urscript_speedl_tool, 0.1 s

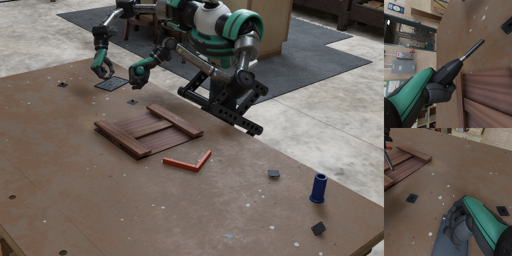R -319 903 2147, 52 85 -10, -54 24 -80, 0, tips 17 40 106, 19 53 108, 7 45 64, -10 43 57, -21 41 52. L -170 807 1811, -9 82 -57, 99 0 -16, 0, tips 37 -65 102, 20 -35 73, 6 -33 72, -9 -28 69, -21 -28 68. Base. Camera 1714, 2 47 88, 100 -5 0

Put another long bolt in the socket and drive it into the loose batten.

speedl(in_tool([0.066, 0.009, 0.010, 0.16, 0.32, 0.25]), a=5) # right
rq_move(255) # right
set_thumb([0.000, 0.000, 0.000]) # right
set_index([0.000, 0.000, 0.000]) # right
set_middle([0.000, 0.000, 0.000]) # right
set_ring([0.000, 0.000, 0.000]) # right
set_little([0.000, 0.000, 0.000]) # right
speedl(in_tool([0.077, -0.188, -0.005, 0.50, 0.30, -0.12]), a=5) # left
rq_move(255) # left
set_thumb([0.000, 0.000, 0.000]) # left
set_index([0.000, 0.000, 0.000]) # left
set_middle([0.000, 0.000, 0.000]) # left
set_ring([0.000, 0.000, 0.000]) # left
set_little([0.000, 0.000, 0.000]) # left
set_base([0.000, 0.000, 0.00])
